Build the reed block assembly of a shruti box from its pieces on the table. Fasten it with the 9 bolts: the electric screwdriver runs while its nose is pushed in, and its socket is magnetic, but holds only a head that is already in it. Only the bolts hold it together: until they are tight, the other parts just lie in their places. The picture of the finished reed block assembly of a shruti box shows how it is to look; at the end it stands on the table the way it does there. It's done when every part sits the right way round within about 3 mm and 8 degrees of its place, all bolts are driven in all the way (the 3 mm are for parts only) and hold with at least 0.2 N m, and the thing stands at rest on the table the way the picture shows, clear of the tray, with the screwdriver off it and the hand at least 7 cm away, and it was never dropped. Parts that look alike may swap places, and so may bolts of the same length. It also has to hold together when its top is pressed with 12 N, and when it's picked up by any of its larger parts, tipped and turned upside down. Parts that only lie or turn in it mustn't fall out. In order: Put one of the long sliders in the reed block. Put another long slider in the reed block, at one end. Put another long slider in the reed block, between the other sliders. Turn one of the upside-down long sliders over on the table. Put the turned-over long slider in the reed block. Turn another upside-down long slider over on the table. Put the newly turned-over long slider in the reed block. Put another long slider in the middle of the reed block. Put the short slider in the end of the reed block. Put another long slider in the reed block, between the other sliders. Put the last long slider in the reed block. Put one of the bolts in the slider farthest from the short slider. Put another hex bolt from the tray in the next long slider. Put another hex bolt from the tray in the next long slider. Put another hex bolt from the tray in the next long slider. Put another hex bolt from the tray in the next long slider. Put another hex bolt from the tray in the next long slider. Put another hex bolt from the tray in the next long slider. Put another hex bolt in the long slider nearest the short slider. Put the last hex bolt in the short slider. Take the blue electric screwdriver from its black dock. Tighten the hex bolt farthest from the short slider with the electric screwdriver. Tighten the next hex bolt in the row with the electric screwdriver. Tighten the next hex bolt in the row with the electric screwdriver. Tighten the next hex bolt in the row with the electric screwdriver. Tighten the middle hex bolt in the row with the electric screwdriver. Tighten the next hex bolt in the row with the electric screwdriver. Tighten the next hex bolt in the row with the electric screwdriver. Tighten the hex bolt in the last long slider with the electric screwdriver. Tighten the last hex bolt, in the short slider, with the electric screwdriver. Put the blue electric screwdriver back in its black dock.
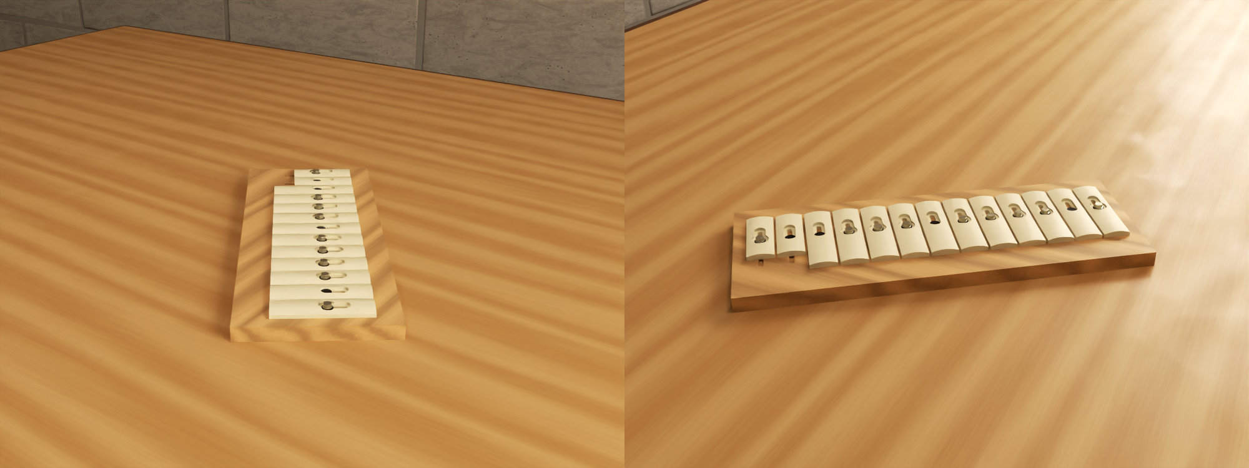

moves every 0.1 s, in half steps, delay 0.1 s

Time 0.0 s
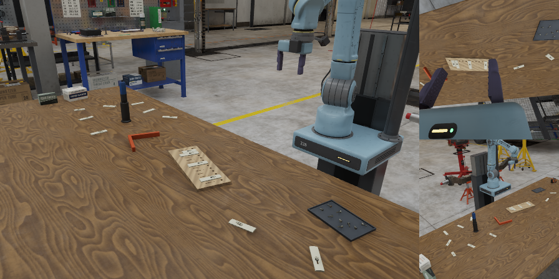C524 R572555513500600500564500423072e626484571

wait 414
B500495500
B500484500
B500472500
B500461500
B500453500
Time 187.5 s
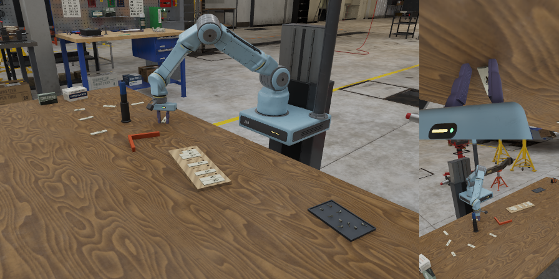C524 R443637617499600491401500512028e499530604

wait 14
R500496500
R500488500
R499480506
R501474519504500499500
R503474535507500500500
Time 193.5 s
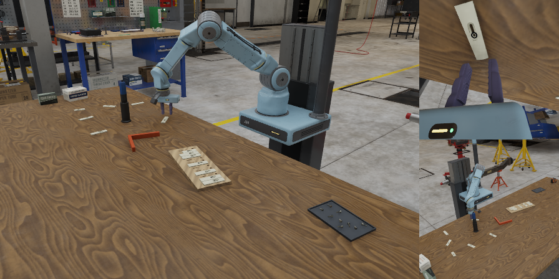C524 R445633635500600504401500512028e500528608

R501514502
R498512501
R500510500
hold
R500502500500500500487
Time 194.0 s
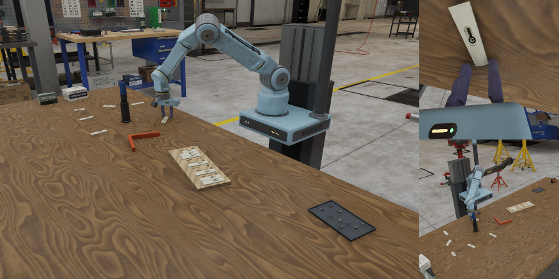C524 R445637636501600504401501513028e498530608

hold
hold
R500498500500500500493
hold
R500500500
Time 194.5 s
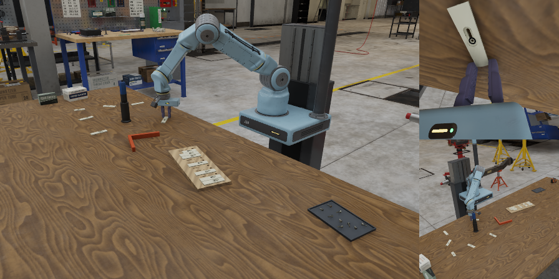C524 R445637636501600504401501513019e498530608

hold
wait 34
R500490497500498500500
R501476492500496500500
R507464475500488500500
R514460455500478500500
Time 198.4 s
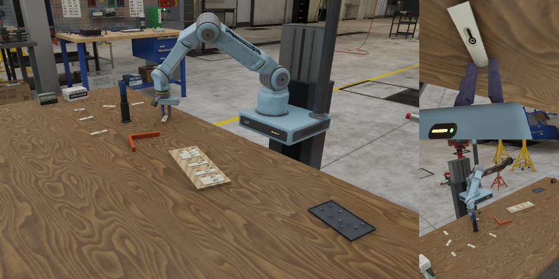C524 R445634635501600504401500511019e499528608

R517460435500470500500
R518466427500464500500
R517472423500462500500
R519478424500464500500
R517484423499464498500
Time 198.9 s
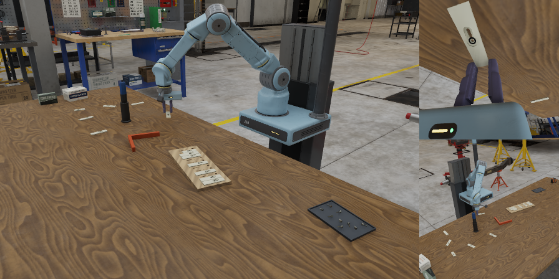C524 R450624618500600504402500482019e509520601

R519488421499462498500
R520490419500462500500
R521490420500462500500
R519492424500464500500
R519494424499464498500
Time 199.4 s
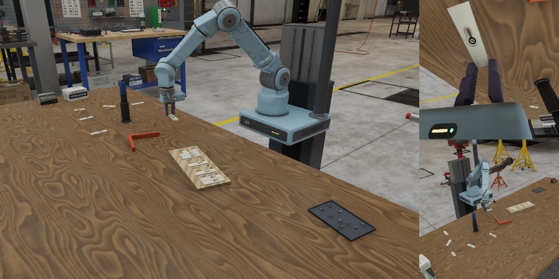C524 R455621596499600503414501449019e517516595

R519494421499462498500
R519496421500462500500
R519496424500464500500
R519498421500464500500
R520500423500464500500
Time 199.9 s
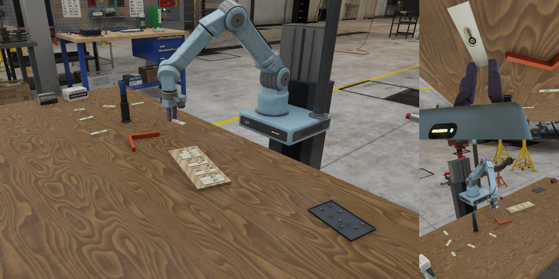C524 R460619575498600503437501422019e522516588

R521502420500462500500
R520502423500462500500
R520504423500462500500
R520504423500462500500
R522506422500464500500
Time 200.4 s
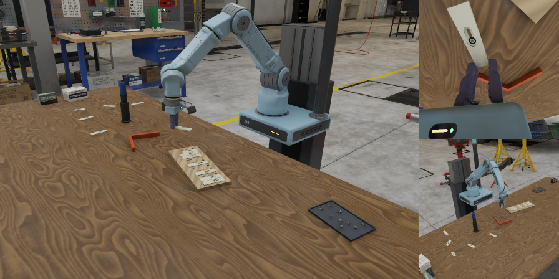C524 R466620554498600502468501405019e525519581

R522506422499464498500
R519508424500464500500
R519512421500462500500
R520514423500462500500
R520516423500462500500
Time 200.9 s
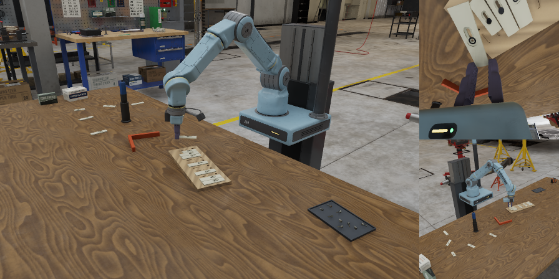C524 R472622533497600502503502400019e527525574

R520520426500464500500
R519526434500468500500
R516530444500472500500
R512530459500480500500
R506528478500490500500
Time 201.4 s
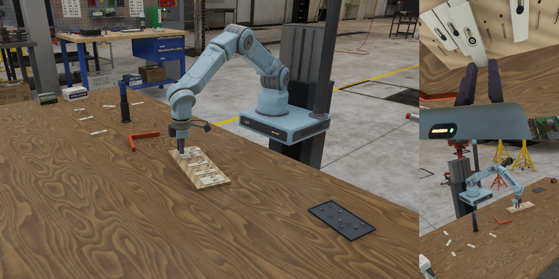C524 R477628514497600501535502406019e527536565

R501520492
hold
hold
hold
R498500501500498500500
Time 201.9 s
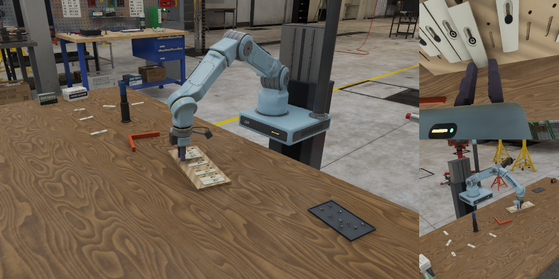C524 R478632511497600501539502408019e526540563

hold
R500500500
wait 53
R500502500
R501506502
R501508502500502500500
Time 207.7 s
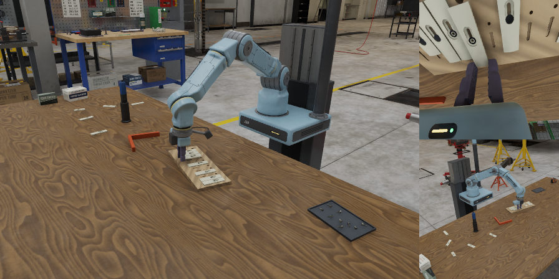C524 R478633511497600501540502408019e526540563

R500508500
R500506500
hold
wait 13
R500502500
R500504500
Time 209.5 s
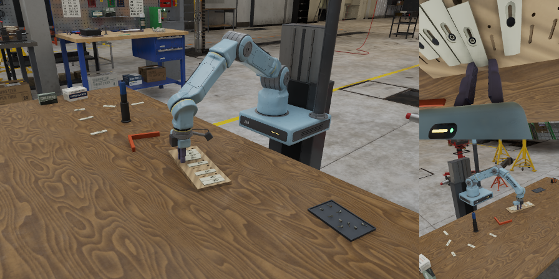C524 R478634511497600501539502408019e526541563

hold
R500500500500500500515
R500500500500500500505
hold
hold
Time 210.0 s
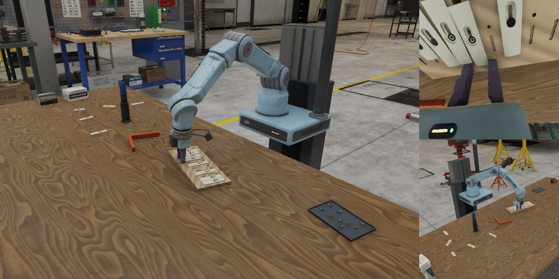C524 R478634511497600501539502408023e526541563

hold
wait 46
R496500498
R494500495
R491500494
R491498494
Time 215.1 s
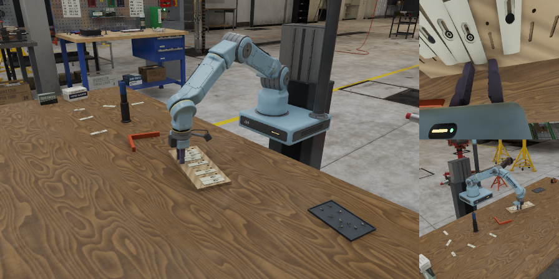C524 R477635510497600501539502408024e525542562

hold
R497500500500500500485
R498500504499498498500
R498500507498496497500
R498500507499496496500
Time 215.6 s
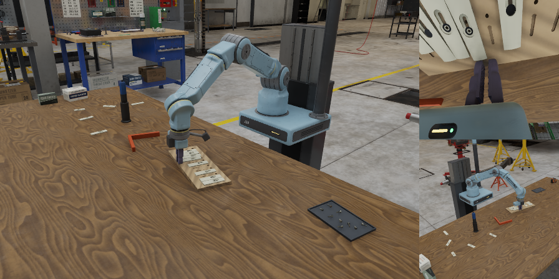C524 R476634510498600501540502408008e524543563

R499500506499496496500
R501502504
R505500504
R510500503
R510498503
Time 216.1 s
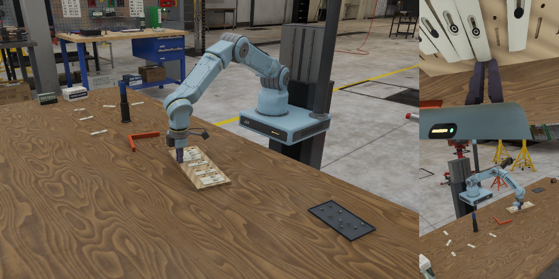C524 R476634512500600500542500409008e523542564

R507500502
R505500504
R504500502
hold
R497502500
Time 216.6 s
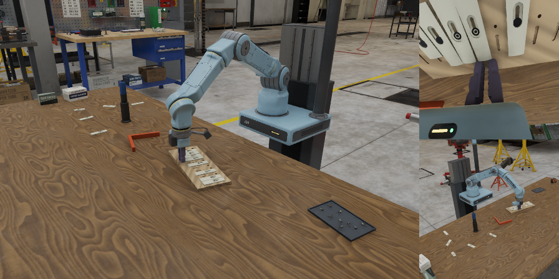C524 R478634512500600500542500409008e524541564

R494500499
hold
hold
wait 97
R500492503
R499480506
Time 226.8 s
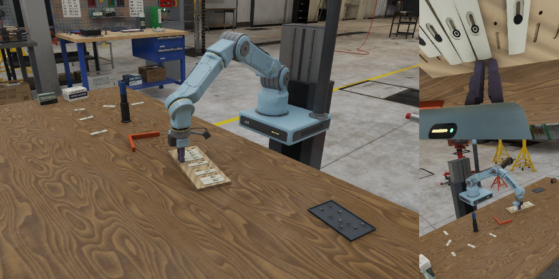C524 R477634512500600500542500409008e524541564

R491466522498500501500
R482458546498498504500
R472458570496498505500
R467466584496498508500
R465474590496498508500
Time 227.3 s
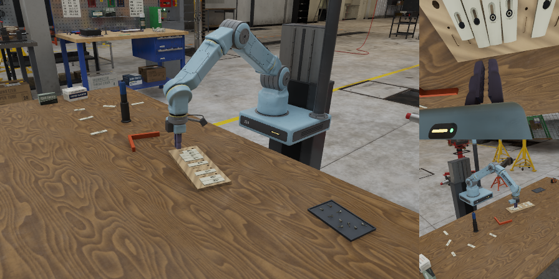C524 R472625524497600498543499410008e523531571

R466478592498498507520
R464482593498496507500
R463484594496496508500
R462486597496498508500
R463488594498498507500
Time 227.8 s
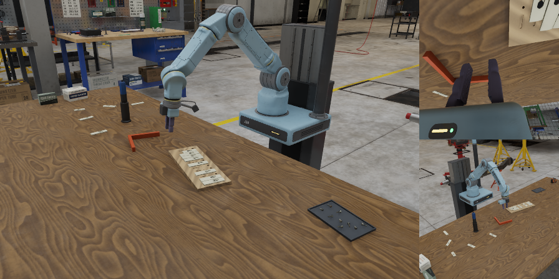C524 R462619550490599494546499411028e520518587

R462490593498496507500
R462490593496496508500
R462492597496498508500
R464494596496498508500
R466496592496498508500
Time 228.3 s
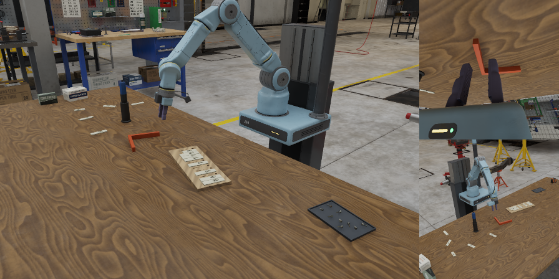C524 R452617576483598490548500412028e516512604

R466496595496498508500
R462498597496496508500
R463500594495496506500
R463498594496498508500
R464498599496498508500
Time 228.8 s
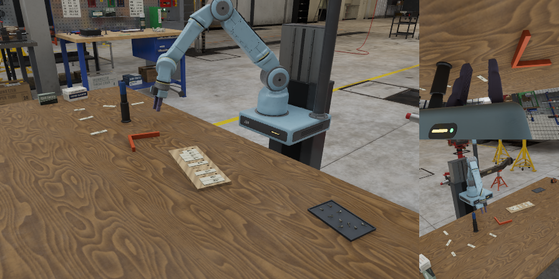C524 R442616602476596485551499414028e511510624

R464500596495496506500
R461502598496498508500
R462502593496498508500
R463504594496496508500
R461504598495496506500
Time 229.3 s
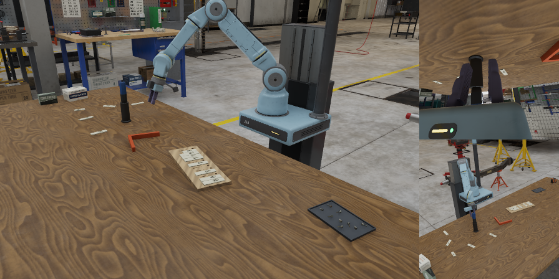C524 R431616628470593481553500415028e506513645

R461504596493498508500
R462506593494498509500
R463508592496498508500
R465510590495498506500
R464512596495498506500
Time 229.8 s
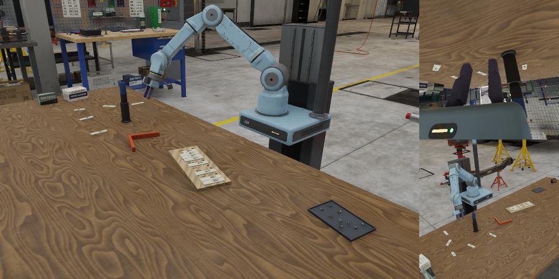C524 R420618653464590476556500417028e504521667

R464512596496496508500
R463514594496496508500
R464518593496498508500
R466522592495498506500
R469526580495498506500
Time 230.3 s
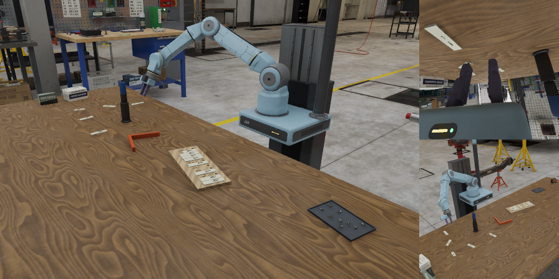C524 R410622680459586471558500419028e502536686

R475530561496498505500
R482530543498500504500
R489526523
R496516508500500503500
hold
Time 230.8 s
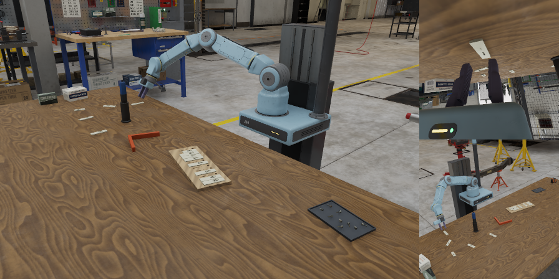C524 R405629692457584468559500420028e500551694

hold
hold
R500502500
hold
hold
hold
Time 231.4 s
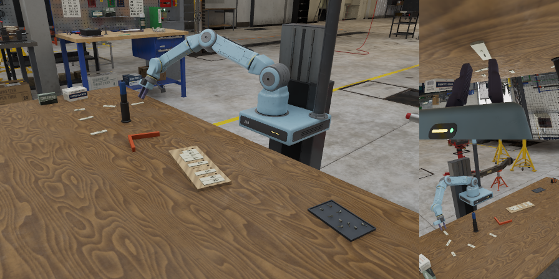C524 R405630692456584468559500420028e500552695

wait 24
R500506500
R501514502
R502518503
R502518503
R501516502
R500514500
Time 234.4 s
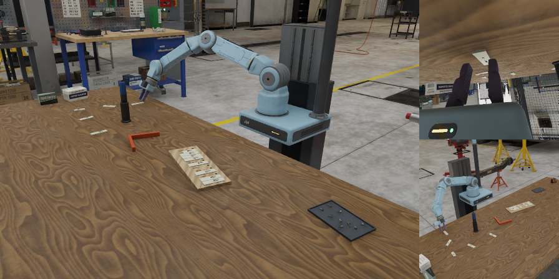C524 R406633693456584468559500420028e499554695

R500512500
R500510500
R500506500
R500502500500500500490
hold
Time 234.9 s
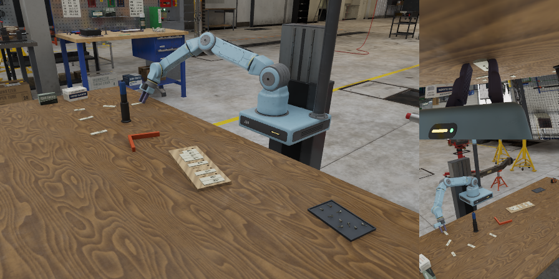C524 R406636693456584468559500420028e499556696

hold
R500498500500500500497
hold
R500500500
hold
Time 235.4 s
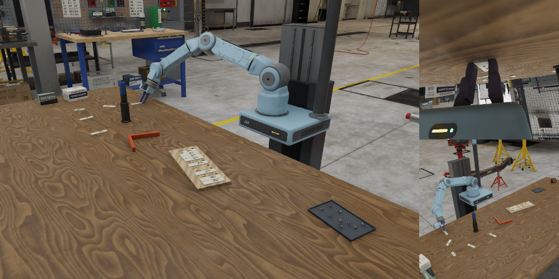C524 R406636693456584468559500420019e499555696

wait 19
R502492499
R503478498500500497500
R508460494506498491500
R517446485511494484500
R525442477517490480500
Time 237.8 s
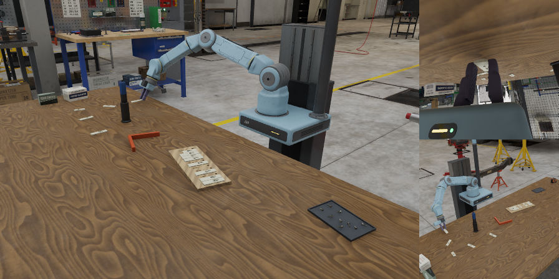C524 R406632692459586469560499420019e499552694

R527446473521490475500
R526456468523490473500
R528462467523490473500
R528468467523490473500
R527470465524488472500
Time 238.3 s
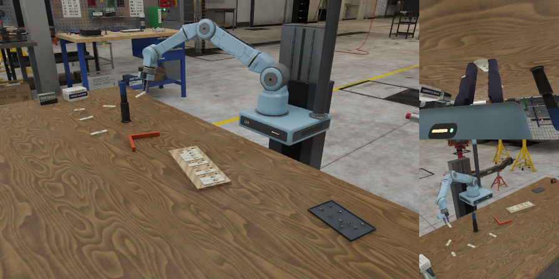C524 R414617684483597485567500426019e497537678

R527472463525488474500
R527476463525490474500
R524478462525490474500
R525482459527488475500
R526484461525490477500
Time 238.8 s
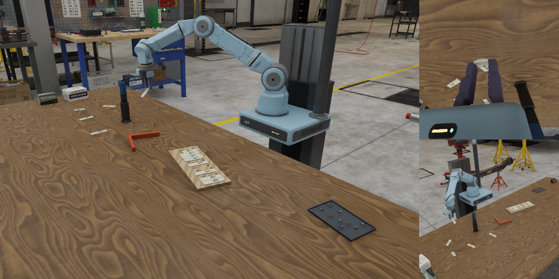C524 R422610674507599508574500433019e494532661

R526486461527490475500
R522488459528488477500
R522490456529488479500
R525492457529490479500
R524496458529490479500
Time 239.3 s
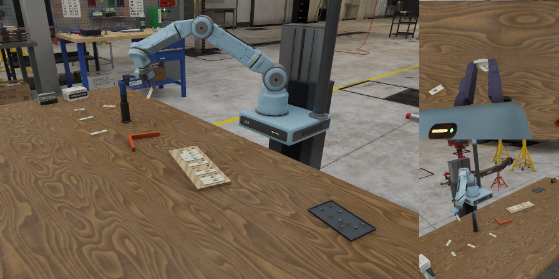C524 R428607663525591534580500441019e492531644

R522500456529490479500
R523502453527490480500
R526506451529490481500
R527508453530490480500
R526512454531490482500
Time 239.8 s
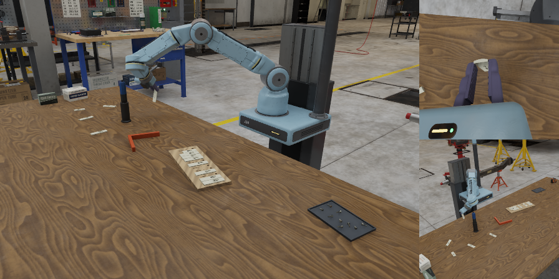C524 R435607651535573559586500448019e491534626

R526518454530490483500
R527524453530490483500
R526530451530490483500
R522538456527490485500
R521542467522492489500
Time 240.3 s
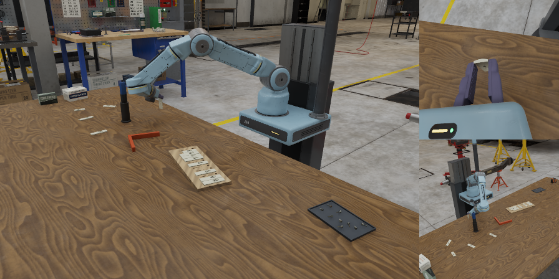C524 R442614638538547580590500457019e490543607

R515540479515496494500
R509532488508498497500
R503520498
hold
hold
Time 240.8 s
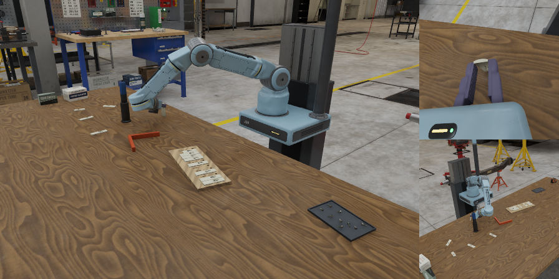C524 R445622634537537585592500460019e490552599

hold
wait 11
R499504498
R499508498
R499508498498500501500
R498504497495500504500
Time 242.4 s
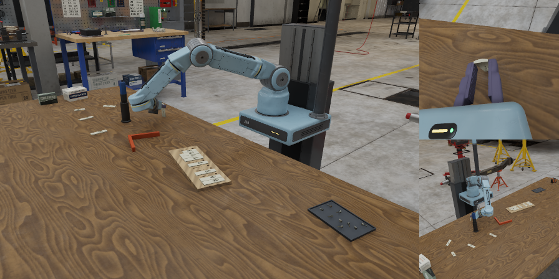C524 R445623634537538585592500460019e489553599

R497504492489500506500
R494506489483500507500
R494508485476500511500
R493510483469500513500
R493512483468500514500
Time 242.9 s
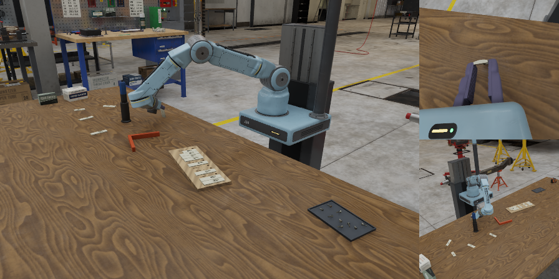C524 R444624631534550579592501460020e490548603

R493512483468500514500
R494512485465500513500
R494514485465500513500
R494514485466502515500
R495514486466502515500
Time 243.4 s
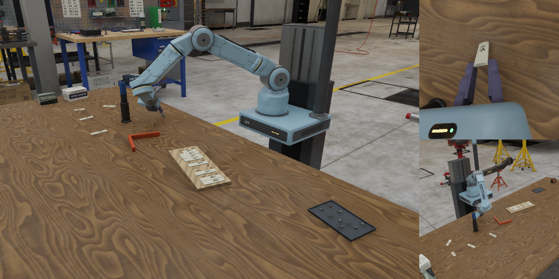C524 R442627627526575560592500460020e491538612

R494514489466500515500
R494516489468500514500
R494518489468500514500
R496518491466500515500
R497518492466500515500
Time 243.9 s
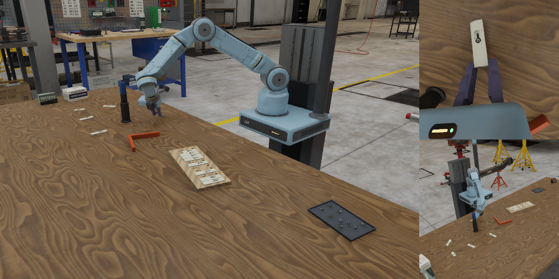C524 R440631623515593534592500460020e493531624

R496518495466502515500
R496518495468502514500
R498516497471500511500
R499514498474500512500
R500512500478500511500
